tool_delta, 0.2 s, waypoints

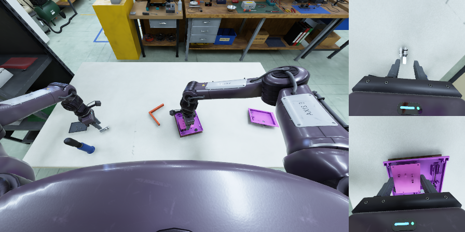R 75 667 331, 0 100 0, -24 0 97, 70. L -480 673 317, 10 99 -12, 50 -15 -85, 37. Base. Head 0 60. Camera 748, 0 87 50, 100 0 0

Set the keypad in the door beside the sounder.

R500499518501499502492 L500500500500500500500 B500501500 E500500
